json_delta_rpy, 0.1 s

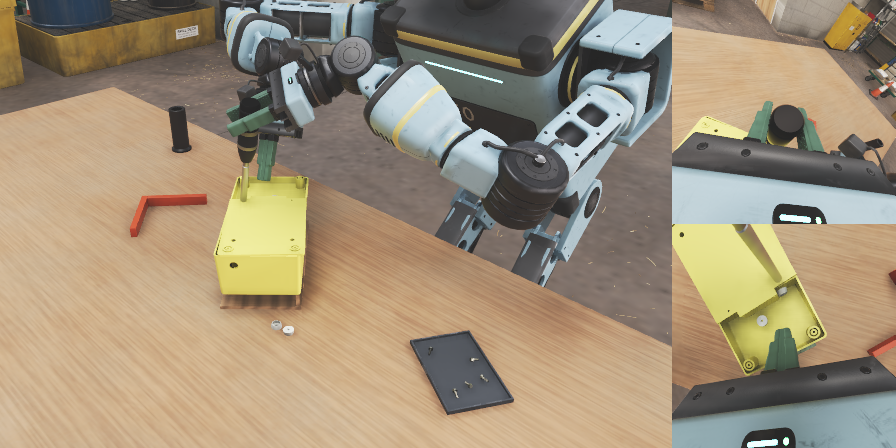R 491 -194 126, 40 22 -89, 48 -88 0, 0. L 586 -136 272, 68 -61 -41, -58 -79 20, 32. Base. Camera 1160 668 656, -61 -61 -51, -71 70 0

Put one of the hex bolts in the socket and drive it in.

{"left": {"grip": 0.00}}
